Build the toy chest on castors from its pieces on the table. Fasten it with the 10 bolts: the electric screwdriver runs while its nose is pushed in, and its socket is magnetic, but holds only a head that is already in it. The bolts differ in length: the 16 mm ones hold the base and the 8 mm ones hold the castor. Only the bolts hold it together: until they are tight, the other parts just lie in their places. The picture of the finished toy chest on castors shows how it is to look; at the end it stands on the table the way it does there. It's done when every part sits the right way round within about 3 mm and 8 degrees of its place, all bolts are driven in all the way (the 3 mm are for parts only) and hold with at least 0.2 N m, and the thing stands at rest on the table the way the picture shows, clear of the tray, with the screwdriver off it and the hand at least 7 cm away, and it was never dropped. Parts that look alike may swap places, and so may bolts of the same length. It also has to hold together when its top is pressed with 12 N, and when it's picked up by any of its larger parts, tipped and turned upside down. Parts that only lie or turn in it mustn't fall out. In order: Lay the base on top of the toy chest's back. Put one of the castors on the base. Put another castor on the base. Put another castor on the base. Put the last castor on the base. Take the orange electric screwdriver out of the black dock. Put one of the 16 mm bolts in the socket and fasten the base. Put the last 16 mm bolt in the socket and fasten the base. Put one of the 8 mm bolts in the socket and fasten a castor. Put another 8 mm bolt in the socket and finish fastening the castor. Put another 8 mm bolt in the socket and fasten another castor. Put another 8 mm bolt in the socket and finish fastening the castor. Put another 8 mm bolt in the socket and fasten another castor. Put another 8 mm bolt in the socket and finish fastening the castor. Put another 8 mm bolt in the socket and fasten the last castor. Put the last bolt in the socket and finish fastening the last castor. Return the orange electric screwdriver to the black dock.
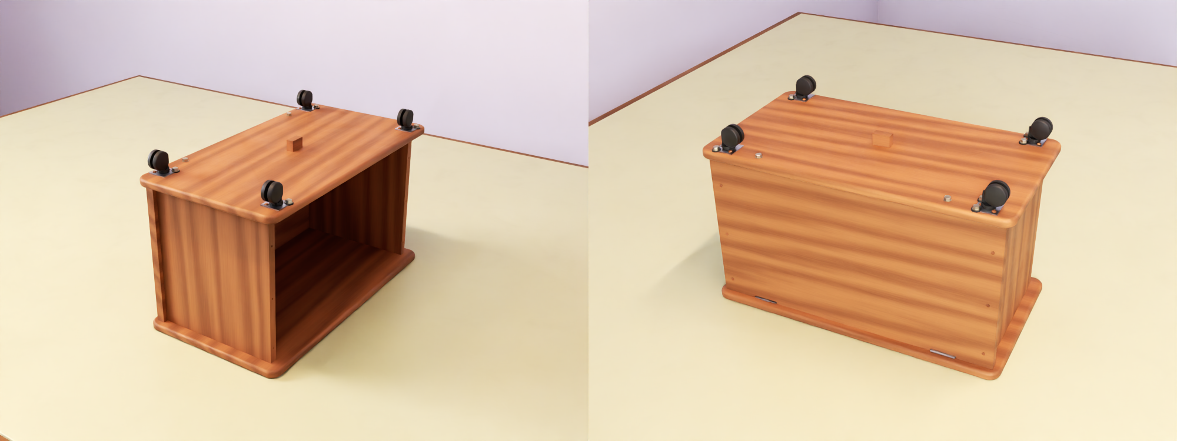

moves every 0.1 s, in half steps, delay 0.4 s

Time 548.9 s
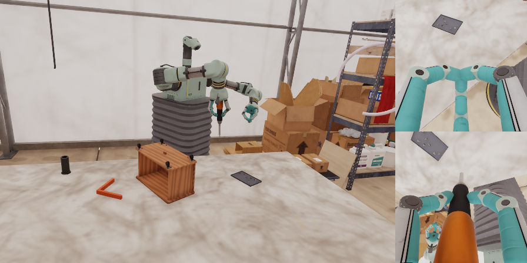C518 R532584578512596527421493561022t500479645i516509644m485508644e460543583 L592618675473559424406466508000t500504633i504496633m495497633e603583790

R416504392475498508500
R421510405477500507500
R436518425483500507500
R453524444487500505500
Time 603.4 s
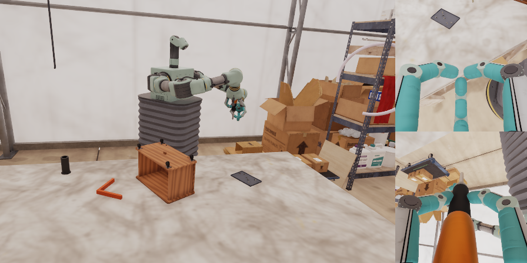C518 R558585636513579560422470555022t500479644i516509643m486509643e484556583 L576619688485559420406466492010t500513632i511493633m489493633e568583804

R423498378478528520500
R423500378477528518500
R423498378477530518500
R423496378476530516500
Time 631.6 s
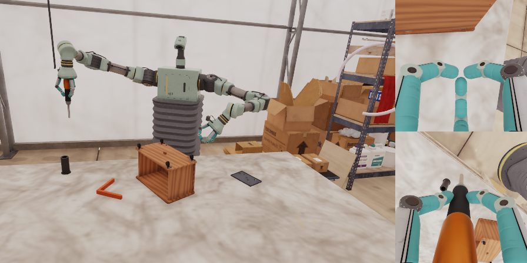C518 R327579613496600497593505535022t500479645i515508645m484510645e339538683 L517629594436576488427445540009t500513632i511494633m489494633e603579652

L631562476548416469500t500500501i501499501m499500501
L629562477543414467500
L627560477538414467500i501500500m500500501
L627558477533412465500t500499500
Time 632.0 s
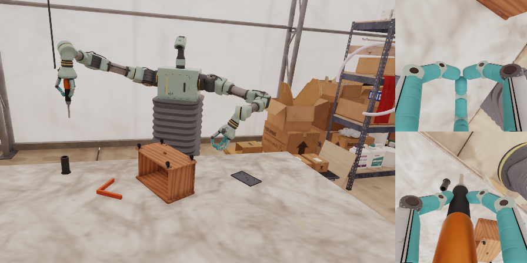C518 R327579613496600497593505535022t500479645i515508645m484510645e339538683 L537638591452587491413451491006t500512632i509495632m491495632e605577654

L627556477528410464500
L630556478524410464500m500500499
L629558481521410463500
L619560483516416465500i499500500
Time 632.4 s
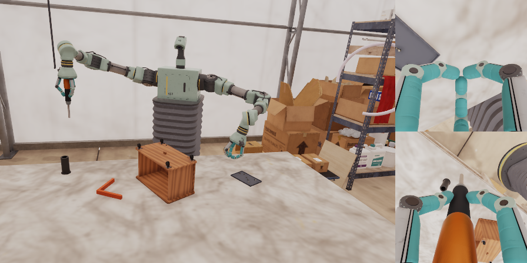C518 R327579613496600497593505535022t500479645i515508645m484510645e339538683 L557648587470595495422472445006t500512633i509494632m490495633e604578653

L604564485511426469500
L580566488507444475500
L553564493503462481500
L531556496502478488500
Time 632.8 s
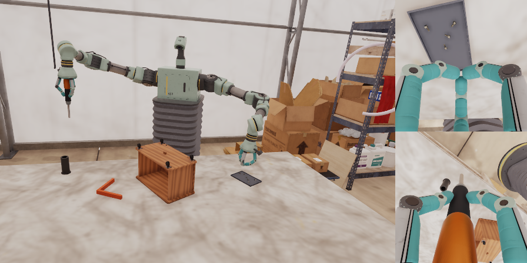C518 R327579613496600497593505535022t500479645i515508645m484510645e339538683 L576658583489599499453494412006t500511632i510495632m491495632e602579650

L515542500500488494500
L507528501
hold
hold
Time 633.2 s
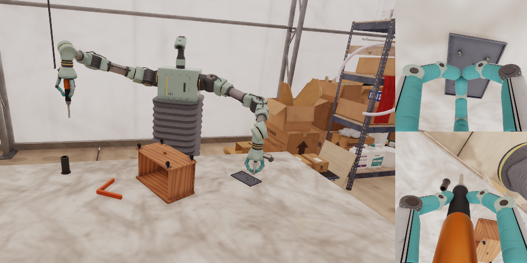C518 R327579613496600497593505535022t500479645i515508645m484510645e339538683 L589668581501600502481502402005t500511632i509495632m491495632e598583647

hold
hold
hold
Rt499527484
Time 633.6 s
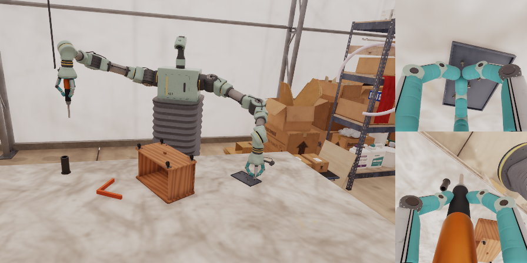C518 R327579613496600497593505535022t500479645i515508645m484510645e339538683 L590672581503600502484503401005t500511632i509495632m491495632e596586645

Rt499527483
Rt499527483
Rt499528483 L501500502
Rt499527483 L500504500
Rt499527483 L500512500499500503500
Rt499527483m534478470 L497518499
Rt499527483 L498520501
Rt499528484 L498516501499502503500
Rt499528484 L500510500
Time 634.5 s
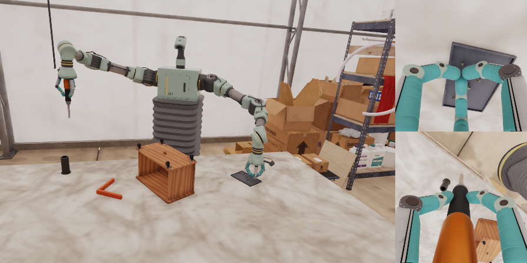C518 R327579613496600497593505535022t500479645i515508645m484510645e339538683 L590673581503600502484503401005t500511632i509495632m491495632e596587645

Rt499528484
Rt499528483m534479470
Rt499528483
Rt499528483
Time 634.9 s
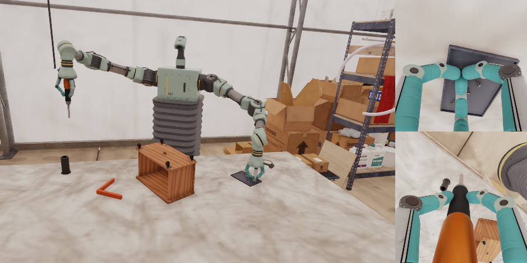C518 R327579613496600497593505535022t500479645i515508645m484510645e339538683 L590676581502600502484502401005t500511632i509495632m491495632e595589645

Rt499528483
Rt499528483
Rt499528483
Rt499528483 L502500504
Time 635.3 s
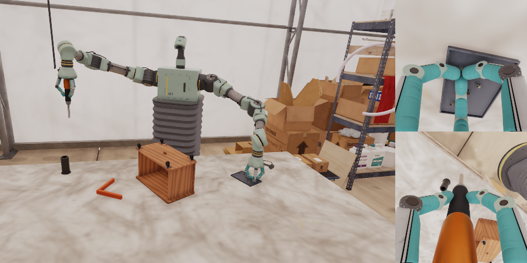C518 R327579613496600497593505535022t500479645i515508645m484510645e339538683 L590677580501600502483502401005t500511632i509495632m491495632e595589645

Rt499528483
Rt499528483
Rt499528483 L499502503
Rt499528483 Li501500501
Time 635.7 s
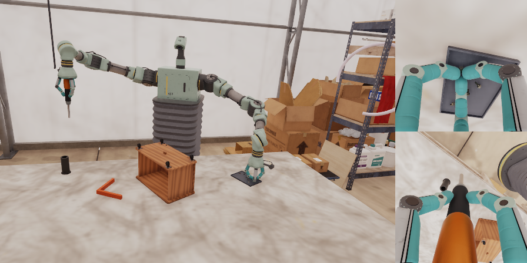C518 R327579613496600497593505535022t500479645i515508645m484510645e339538683 L590677580501600502483502401005t500511632i509495632m491495632e595589645

Rt499528483 Lt500499500i500500501m501500500
Rt499528483 L501500502t500498499i498501499m502501499
Rt499528483 Lt500496498i495503497m505503497
Rt499528483 Lt500496497i494503496m506504496
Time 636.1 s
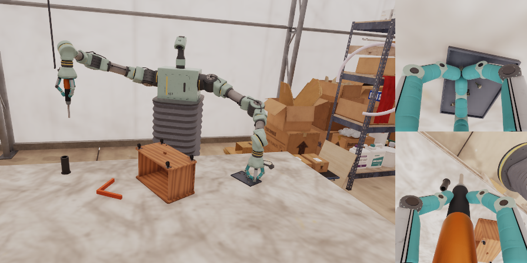C518 R327579613496600497593505535022t500479645i515508645m484510645e339538683 L590677581501600502483502401005t500511632i508495632m491495632e595589645

Rt499528483 Lt500497498i495503497m505503497
Rt499528483 Lt500499499i497502498m503501498
Rt499528483 L499500503t500498499
Rt499528483i466480470 Lm503501498
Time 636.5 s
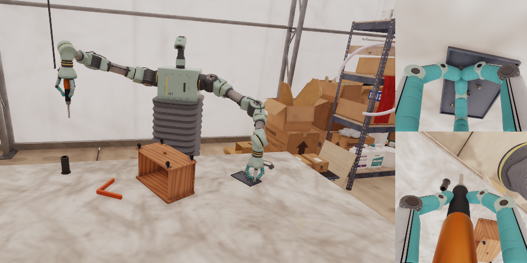C518 R327579613496600497593505535022t500479645i515508645m484510645e339538683 L590677581502600502483502401001t500508631i507496631m493496631e595589644

Rt499528483
Rt499528483
Rt499528483
Rt499528483
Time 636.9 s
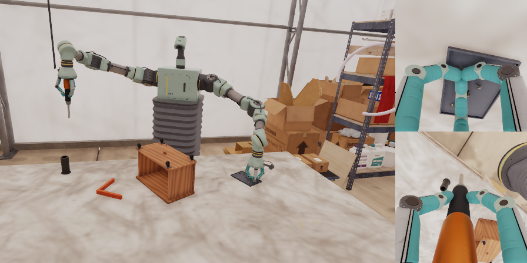C518 R327579613496600497593505535022t500479645i515508645m484510645e339538683 L590677581501600502483502401000t500508631i506496631m493496631e595589644

Rt499528483
Rt499528483
Rt499528483
Rt499528483
Rt499528483
Rt499528483
Rt499528483
Rt499528483
Rt499528483
Rt499528483
Rt499528483
Rt499528483i467481470
Rt499528483
Rt499528483
Rt499528483
Rt499528483
Rt499528483 L502502504
Rt499528483
R512494502499498498500t499528483 L501498502
R525494498500494496500t499528483 L501496502
R549492493501488491500t499528483 L501486502
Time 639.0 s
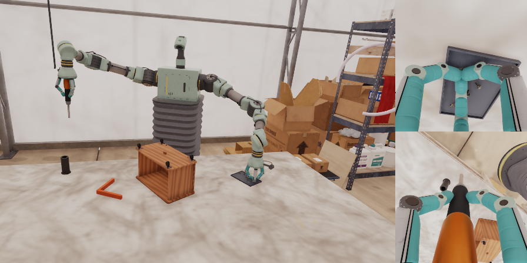C518 R327579613496600497593505535022t500479645i515508645m484510645e339538683 L590677581502600502483502401000t500508631i506496631m493496631e595589644

R574490486503482486500t499528483 L500474504t500498500i497503498
R601488482503476481500t499528483 L492456506499506503500
R619488479503470477500t499528483 L480442508499514507500m503502498
R633488477503466475500t499528483 L456432510497530514500t500498499
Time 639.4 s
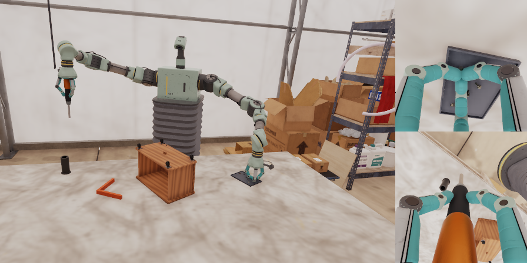C518 R328579613497600497593504536022t500479645i515508645m484510645e339538683 L590677581502600502483502401000t500508631i506496631m493496631e595589644

R641488474502464473500t499528483 L435426510495544519500m503502498
R641488474499464472500t499528483i467481471 L413426515491560525500
R640490472498466470500t499528483 L397428519487570527500
R640490472496466469500t499528483 L386432524484576530500
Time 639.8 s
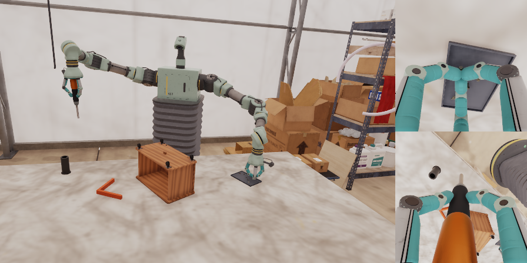C518 R341578610505600499589496546022t500479645i515508645m484510645e340538680 L589673581501600501481501402000t500508632i507496632m493496631e597587646

R643490473496466469500t499528483 L380432524482578529500
R643488475494466470500t499528483 L379430522478578531500
R645488474492466471500t499528483 L379430522474578530500
R643488475492466471500t499528483m534478470 L380430524471576529500
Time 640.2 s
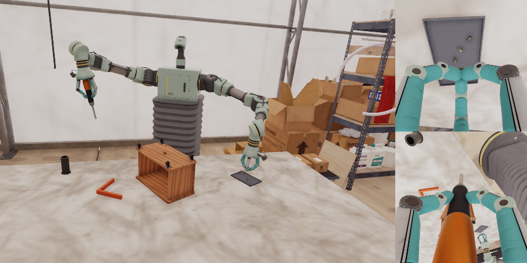C518 R362577606519598502577484561022t500479645i515508645m484510645e343538673 L578662582490599499456495410000t500508632i507496632m493496631e600582649

R643488475490468470500t499528483 L377428523467576529500
R643488475490468470500t499528483 L378428525464574528500
R643486475487468469500t499528483 L378428525461574527500
R643486475487470469500t499528483 L379430527459572526500
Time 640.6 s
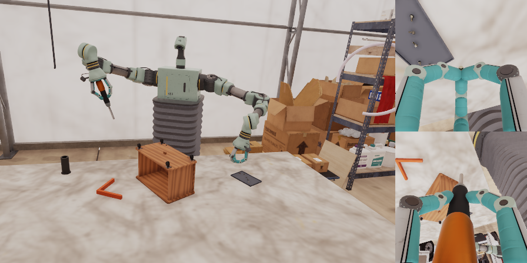C518 R384576602533594504562475574022t500479645i515507645m485510645e348541665 L559652585474596496427477436000t500508632i506496632m493496631e602579651

R644486477486470467500t499528483 L379430527457572527500
R642486477484470468500t499528483 L378430525452568526500e488502481
R643486479484472468500t499528483 L377430523450568525500
R639490479483474470500t499528483i466482471 L379430522445564525500
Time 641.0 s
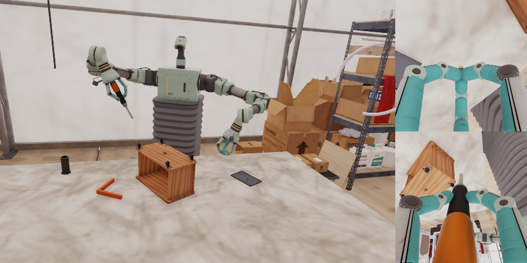C518 R406575598546589507544471585022t500479645i516507645m485510645e354545656 L540642588458591492413458474000t500508632i507496632m493496631e603578652

R633494481483476470500t499528482 L380430524445562523500
R620504487486480476500t499528482 L380430524441560525500
R604516494487484479500t499528482 L378432525440558523500
R582528498t499528483 L386436524441552520500
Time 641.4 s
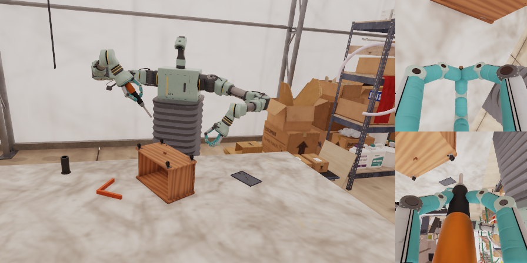C518 R429573594559580509525471592022t500479645i516507645m485510645e362550647 L522631591444582490418446517000t500508632i507496632m493496631e602579650

R564534503494494492500t499528483 L397442523445546519500
R546530507t499528483 L417452519454536515500
R531524507t499528483 L440464517466526512500
R518514506t499528483 L462476512477516507500
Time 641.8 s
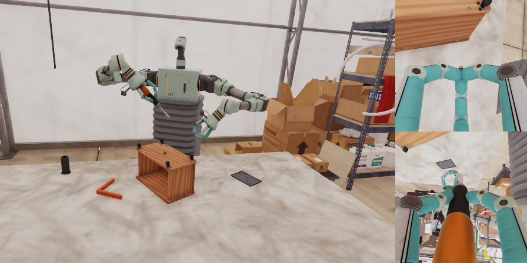C518 R448573591568573511511476596022t500479645i515507645m485510645e371556640 L504621594431571487436449557000t500508632i507496632m493496631e599580646

R509506505t499528483
Rt499528483m533477470
Rt499528483
Rt499528483
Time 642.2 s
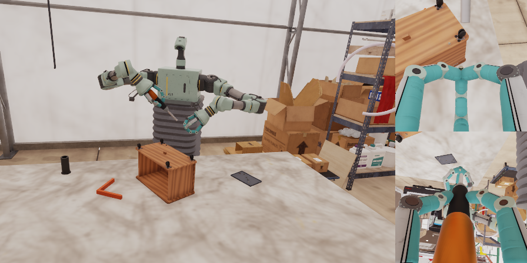C518 R457578591570570511507478597022t500479645i515507645m485510645e375561637 L490613596423562486455462581000t500508632i506496632m493496631e595583642

Rt499528483
Rt499528483
Rt499528483
Rt499528483i467483472
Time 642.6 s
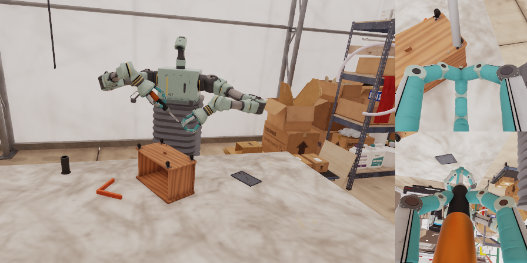C518 R458580592570570511507478597022t500479645i515507645m485510645e375562637 L487612597421559485458466584000t500508632i506496632m493496631e594583641

Rt499528483
Rt499528483
Rt499528483
Rt499528483
Rt499528483
Rt499528483
Rt499528483
Rt499528483
Rt499528483
Rt499528483
Rt499528483
Rt499528483
Rt499528483
Rt499529483
Rt499529482
R500498504t500528483i466482471m534479470
R503504507
R510510509
R515518511
R517520510
R517520510
R514514507
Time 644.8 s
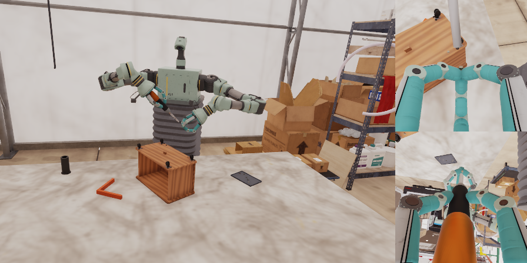C518 R459580592570570511507478597022t500479645i515508645m485510645e375562637 L487612597421559485458466584000t500508632i506496632m493496631e594583641

R511508506
R507504506 L499496503
R507504506
hold
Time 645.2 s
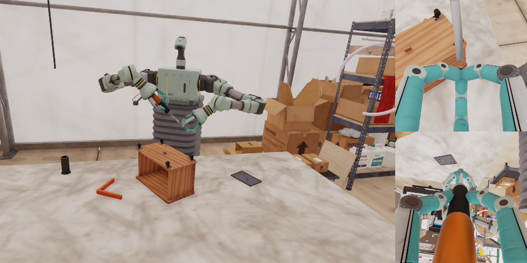C518 R461584593570570511507478597022t500479645i515508645m485510645e376564637 L487612597421559485458466584000t500508632i506496632m493496631e594583641

R504502505
R504502505
R504504505 L497496503
R507504506
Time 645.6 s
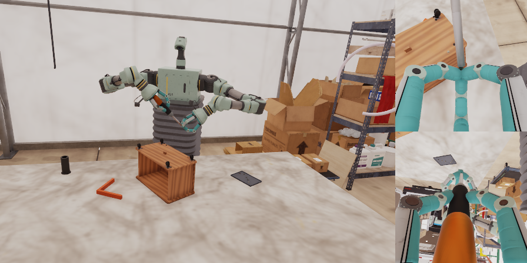C518 R463585593570570511507478597022t500479645i515508645m485510645e376565637 L487612597421559485458466584000t500508632i506496632m493496631e594583641

R507504506 Li497503498
R507504506
R507504506
R507506506
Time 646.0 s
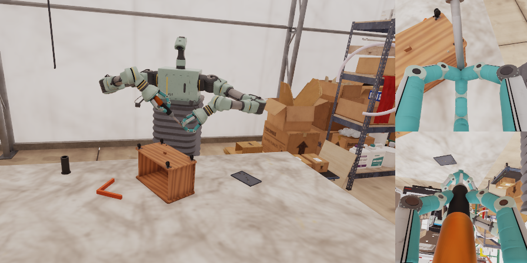C518 R463586593570570511507478597022t500479645i515507645m485510645e377566636 L488612597421559485458466584000t500508632i506496632m493496631e594583641

R507506506
R507506506 Lt500498499
R507506506
R507504506 Lm504502498
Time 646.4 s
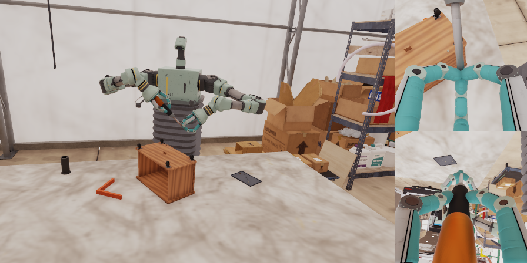C518 R464586593570570511508478597021t500479645i516507645m485510645e377566636 L488612597421559485458466584000t500508632i506495632m493496631e594583642

Lt500497498
Li497504497
hold
Lt500498499
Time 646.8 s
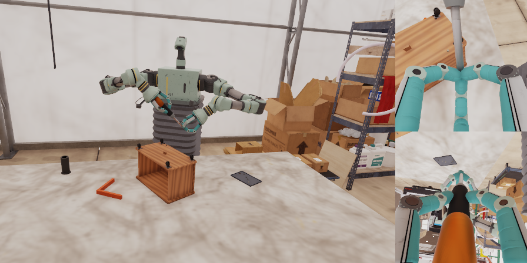C518 R465587593570570510508478597021t500479645i516507645m485510645e377567636 L488612597421560485458466584000t500508632i505495632m493496631e595583642

hold
hold
hold
L497494503
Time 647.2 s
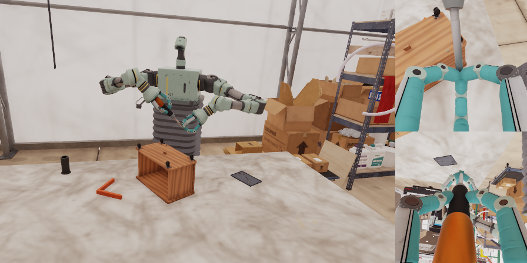C518 R465587593570570510508478597021t500479645i516507645m485510645e377567636 L488612597421560485458465584000t500507631i505494632m493496631e595583642

L501498502
L506502504
L508506503
L508508503t500499499i499503498m502501499
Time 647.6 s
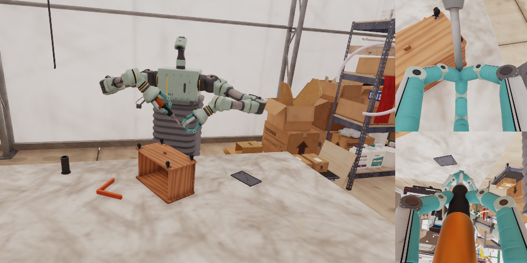C518 R465587593570570510508478597021t500479645i516507645m486510645e377567636 L488612597421560485458465584000t500507631i505494632m493496631e595583642

L509508505t500502500i502501499m499499500
L513514505t500505501i505498501m496497501
L520520507t500505501i505498501
L525524509i504498501
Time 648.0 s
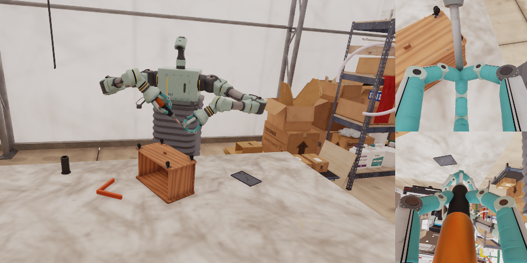C518 R465588593570570511508478597021t500479645i516507645m486510645e377567636 L489613597421559485458466584000t500508632i505495632m493497631e595584643

L525524509
L518518508
hold
hold
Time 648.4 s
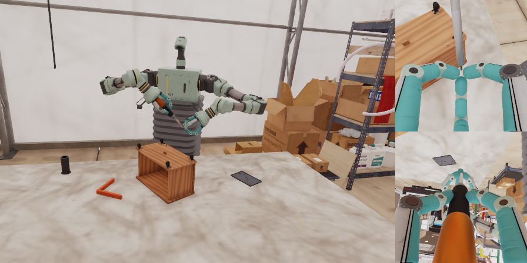C518 R466588594570570511507478597021t500479645i516507645m486511645e378568636 L491616598421559485458466584008t500512633i510494633m490494632e596584644

hold
hold
hold
Re498482501 L499496503e493514499
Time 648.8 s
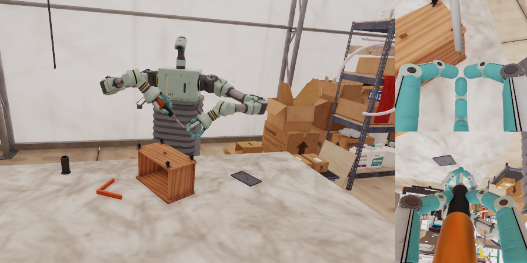C518 R466588594570570511507478597021t500479645i516507645m486511645e378568636 L494619598421559485458466584010t500513633i511493633m489494632e599585647

hold
hold
hold
hold
hold
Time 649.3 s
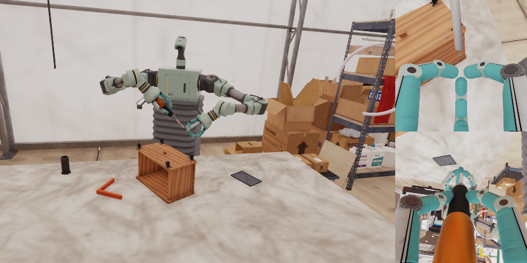C518 R466588594570570511507478597021t500479645i516507645m486511645e378567636 L494619598421559485458466584010t500513633i511493633m489494632e599585647

hold
hold
hold
hold
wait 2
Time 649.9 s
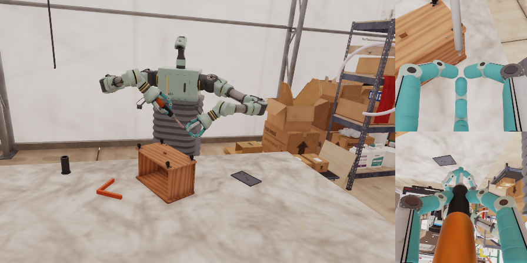C518 R466588594570570511507478597021t500479645i516507645m486511645e377565636 L494619598421559485458466584010t500513633i511493633m489494632e598586648

hold
hold
hold
hold
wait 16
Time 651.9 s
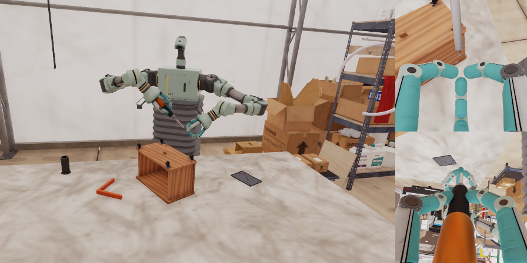C518 R466588594570570511507478597021t500479645i516507645m486511645e377565636 L494619598421559485458466584010t500513633i511493633m489494632e598586648

hold
hold
hold
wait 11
Rm533477470
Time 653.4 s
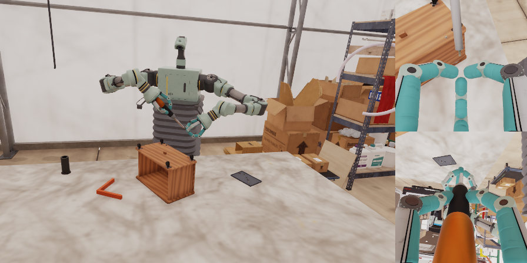C518 R466588594570570511507478597021t500479645i516507645m486511645e377565636 L494619598421559485458466584010t500513633i511493633m489494632e598586648

B500499504
B500498510
B499496519
B499494528
B498492537
B498491544
B498490551
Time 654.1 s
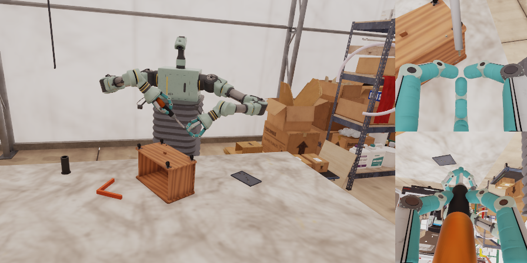C518 R467588593570570512506478597021t500479645i516507645m486510645e378565635 L495619599421559484457466584010t500513633i511493633m489494632e599586649

B498488559
B498486566
B497485571
B497484576
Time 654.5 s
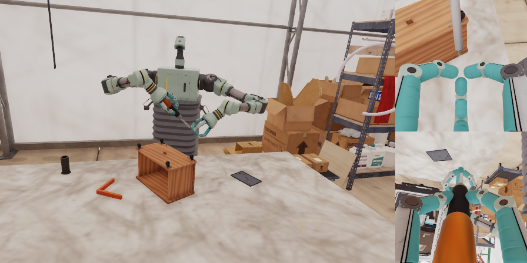C518 R476588594569570518497478597021t500479645i516507645m486510645e383565628 L504619602423559477450466579010t500513633i511493633m489494632e602586662

B497483581
B498482585
B498482587
B497482589
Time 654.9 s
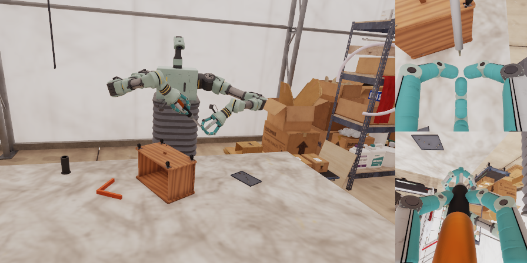C518 R493588598564570530480478595021t500479645i516507645m486510645e396565614 L519619610428559464437466569010t500513633i511493633m489494632e605586687

B497481590
B497481591
B498481590
B497482589
